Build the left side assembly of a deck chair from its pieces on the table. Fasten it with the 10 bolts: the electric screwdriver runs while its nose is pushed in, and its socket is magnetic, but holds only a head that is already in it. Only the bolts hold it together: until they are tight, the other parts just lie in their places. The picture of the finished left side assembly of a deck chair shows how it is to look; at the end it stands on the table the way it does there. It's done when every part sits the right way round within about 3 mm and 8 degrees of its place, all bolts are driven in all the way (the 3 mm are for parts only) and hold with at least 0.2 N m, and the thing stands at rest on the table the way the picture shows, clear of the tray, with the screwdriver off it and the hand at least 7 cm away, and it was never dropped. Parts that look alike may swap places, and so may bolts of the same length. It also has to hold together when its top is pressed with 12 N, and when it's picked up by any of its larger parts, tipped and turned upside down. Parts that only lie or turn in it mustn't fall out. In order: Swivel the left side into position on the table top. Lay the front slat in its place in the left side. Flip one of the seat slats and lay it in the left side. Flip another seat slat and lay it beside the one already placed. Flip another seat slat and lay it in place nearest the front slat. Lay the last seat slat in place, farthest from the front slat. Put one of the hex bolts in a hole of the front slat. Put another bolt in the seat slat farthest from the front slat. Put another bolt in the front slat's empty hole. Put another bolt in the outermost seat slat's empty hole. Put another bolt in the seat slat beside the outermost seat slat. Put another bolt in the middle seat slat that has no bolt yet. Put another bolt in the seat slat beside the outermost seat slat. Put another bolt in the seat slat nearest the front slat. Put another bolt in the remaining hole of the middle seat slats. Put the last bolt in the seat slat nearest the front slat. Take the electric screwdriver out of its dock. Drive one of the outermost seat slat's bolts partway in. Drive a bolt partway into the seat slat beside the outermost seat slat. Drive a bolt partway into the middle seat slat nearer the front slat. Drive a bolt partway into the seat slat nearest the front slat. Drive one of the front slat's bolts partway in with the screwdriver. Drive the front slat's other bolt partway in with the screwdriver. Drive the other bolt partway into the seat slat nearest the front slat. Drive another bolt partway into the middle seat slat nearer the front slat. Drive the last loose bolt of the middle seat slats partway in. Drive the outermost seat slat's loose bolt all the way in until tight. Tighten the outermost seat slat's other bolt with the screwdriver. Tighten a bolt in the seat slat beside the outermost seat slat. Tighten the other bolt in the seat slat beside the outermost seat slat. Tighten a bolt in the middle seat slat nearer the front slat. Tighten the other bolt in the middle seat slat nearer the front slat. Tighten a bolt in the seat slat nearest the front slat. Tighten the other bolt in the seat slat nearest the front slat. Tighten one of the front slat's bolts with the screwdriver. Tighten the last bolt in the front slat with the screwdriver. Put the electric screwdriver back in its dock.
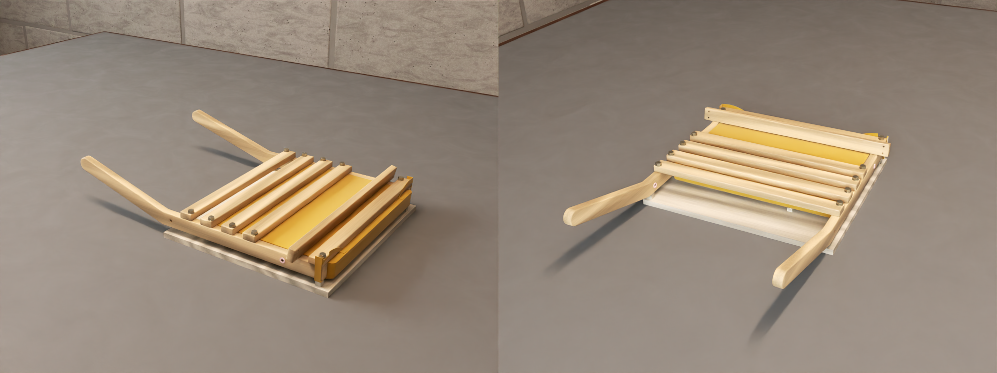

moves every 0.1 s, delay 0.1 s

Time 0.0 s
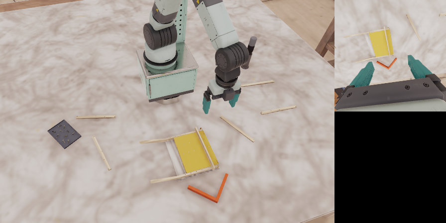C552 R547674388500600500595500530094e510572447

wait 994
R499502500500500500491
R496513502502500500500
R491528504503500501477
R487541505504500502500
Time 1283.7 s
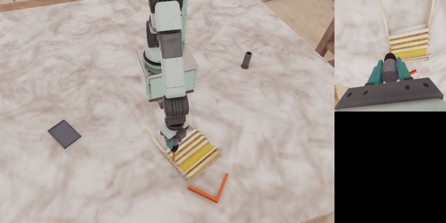C552 R507706370500600501576499565036e498585421

R500500500
R501496502
R501497502
R500500500
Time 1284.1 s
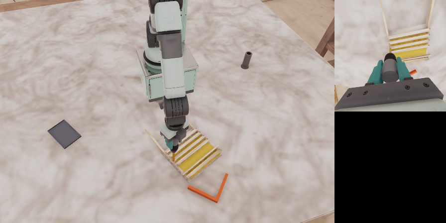C552 R507706370500600501576499565036e498585421

R498504498
R498505498
R500500500
R501496501
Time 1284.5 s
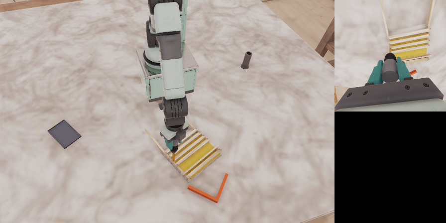C552 R506707369501600502576498565036e497586420

R501497500
R500500499
R498505498
R498506499
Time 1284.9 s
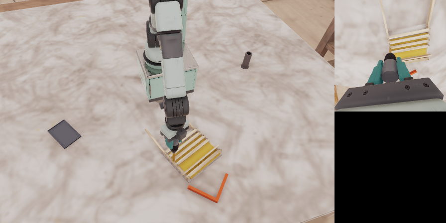C552 R507706369500600502576499565036e498585421

R500500501
R502496503
R502498502
hold
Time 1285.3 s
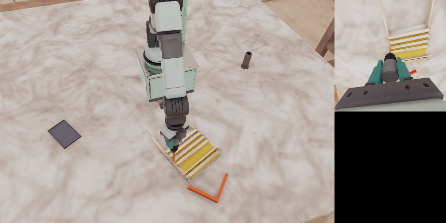C552 R507706370499600501576500565036e498585421

hold
hold
hold
hold
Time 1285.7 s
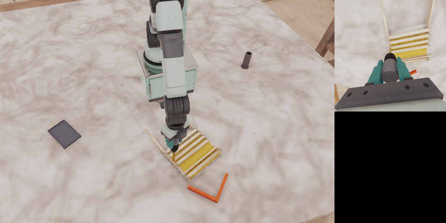C552 R507706370499600501576500565036e499585421

hold
hold
R500499500
R499499499
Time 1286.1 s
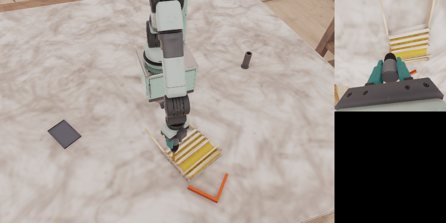C552 R507706370499600501576500565036e499585421

R497503498
R497506498
R498503499
R500496501
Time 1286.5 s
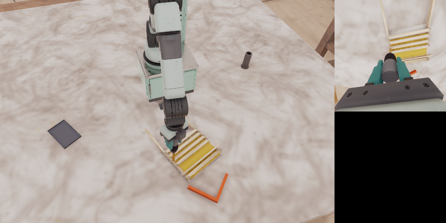C552 R506707369501600502576498565036e497586420

R501496501
hold
R499502499
R498506498
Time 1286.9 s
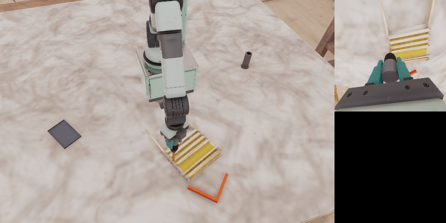C552 R507706370500600501576499565036e498585421

R499503499
R502497501
R502497502
hold
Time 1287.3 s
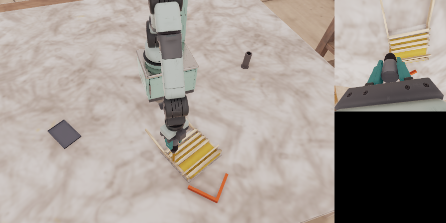C552 R507706370500600502576499565036e498585421

hold
hold
hold
hold
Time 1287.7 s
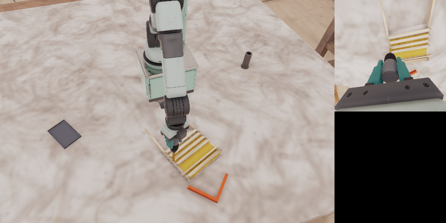C552 R507706370499600501576500565036e498585421

hold
hold
R500499500
R499498499
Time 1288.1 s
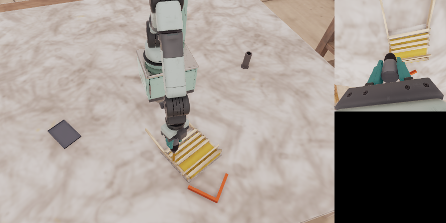C552 R507706370499600501576500565036e498585421

R498500499
R497505498
R498505498
R501499500
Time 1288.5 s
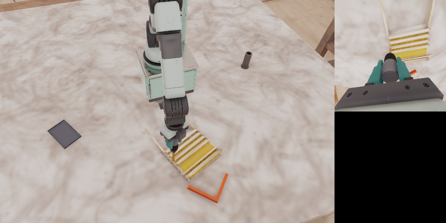C552 R506707369501600502576498565036e497586420

R502496502
R502498501
R501498500
hold
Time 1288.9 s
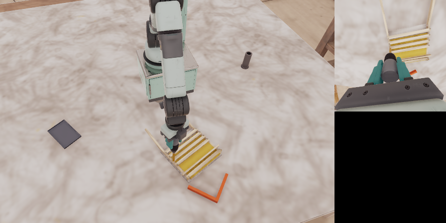C552 R507706370499600501576500565036e498585421

hold
hold
hold
hold
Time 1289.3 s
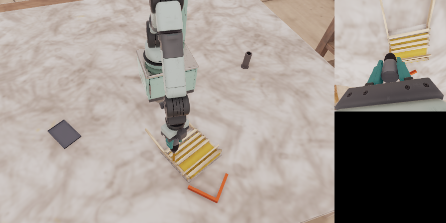C552 R507706370499600501576500565036e498585421

R500498500
hold
R499500499
R497504498
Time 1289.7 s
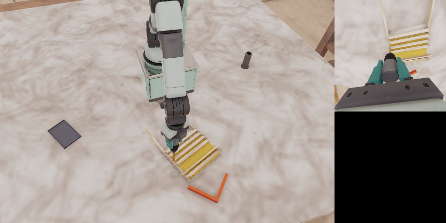C552 R507706370499600501576500565036e498585421

R496507498
R498502499
R501496501
R501497502
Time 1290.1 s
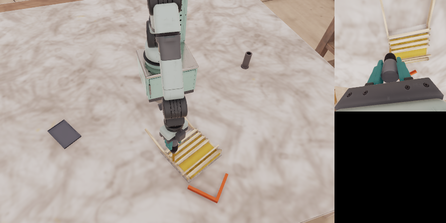C552 R506707369501600502576498565036e497586420

hold
hold
hold
hold
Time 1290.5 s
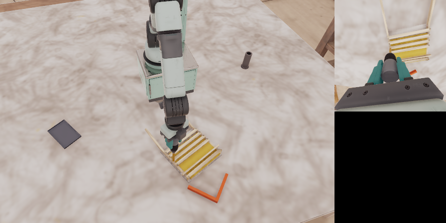C552 R507706370500600501576499565036e498585421

hold
hold
hold
hold
